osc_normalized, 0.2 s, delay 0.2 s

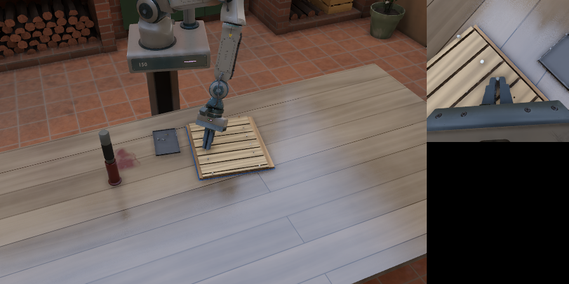R 542 162 35, 41 -26 -87, -54 -84 0, 6. Base. Camera 1711 56 1097, -74 8 -66, 12 99 0

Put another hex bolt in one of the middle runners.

[0.000, 0.000, -0.014, 0.000, 0.000, 0.000, 0.94, 0.000, 0.000, 0.000]
